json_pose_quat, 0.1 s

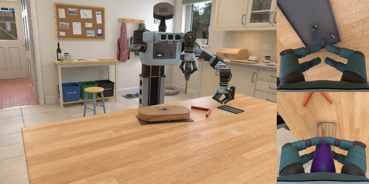R 531 -40 1014, 1 -1 -100, 100 -9 1, 6, tips 19 -10 108, 19 12 108, -19 14 109, -19 -13 108. L 448 310 779, 2 0 -100, -13 -99 -1, 8, tips 19 12 109, 19 -12 109, -19 -12 109, -19 12 109. Base. Camera 1640 -727 1228, -92 31 -25, 32 95 2
{"right": {"position": [0.531, -0.040, 1.014], "rotation": [0.007, 0.737, 0.676, 0.003], "gripper": 0.006, "thumb": [0.019, -0.010, 0.108], "index": [0.019, 0.012, 0.108], "middle": [-0.019, 0.014, 0.109], "ring": [-0.019, -0.013, 0.108]}, "left": {"position": [0.448, 0.310, 0.779], "rotation": [0.002, -0.998, 0.066, -0.012], "gripper": 0.008, "thumb": [0.019, 0.012, 0.109], "index": [0.019, -0.012, 0.109], "middle": [-0.019, -0.012, 0.109], "ring": [-0.019, 0.012, 0.109]}, "base": [0.000, 0.000, 0.000]}

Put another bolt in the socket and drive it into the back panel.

{"right": {"position": [0.531, -0.040, 1.015], "gripper": 0.000, "thumb": [0.019, -0.001, 0.100], "index": [0.019, -0.003, 0.095], "middle": [-0.019, -0.002, 0.095], "ring": [-0.019, 0.003, 0.095]}, "left": {"position": [0.447, 0.308, 0.778], "rotation": [0.003, -0.999, 0.051, -0.010], "ring": [-0.019, 0.011, 0.109]}}
